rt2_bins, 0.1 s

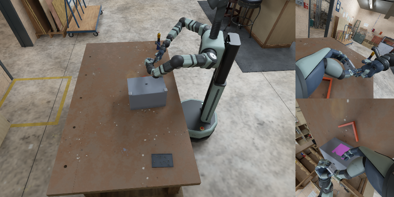R 509 33 243, 29 92 28, 12 25 -96, 42, tips 13 12 105, 20 66 105, 5 67 105, -8 34 56. L 527 99 264, -33 -88 -34, -94 35 1, 27, tips 12 -17 105, 20 -57 105, 5 -56 105, -9 -35 48. Base. Camera 292 1410 1251, 13 -65 -75, -98 -20 0

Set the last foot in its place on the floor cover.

0 128 131 128 131 130 126 123 128 128 128 128 128 128 128 128 128 128 128 128 128 128 128 128 128 128 218 128 128 128 128 128 128 128 128 128 128 128 128 128 128 128
